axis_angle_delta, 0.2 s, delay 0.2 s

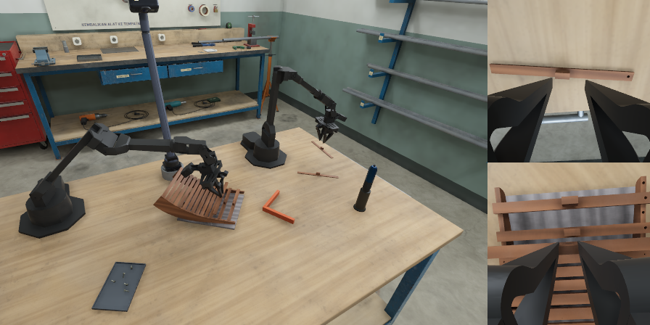R 301 95 75, 19 24 -95, 76 -65 -1, 17. L 122 790 57, 0 0 -100, -99 14 0, 32. Camera 1048 -253 751, -72 43 -54, 49 87 4

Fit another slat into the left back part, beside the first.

right position: 0.1 0.0 -0.8; rotation: 0.14 -0.66 0.74 0.4; gripper: 1.2
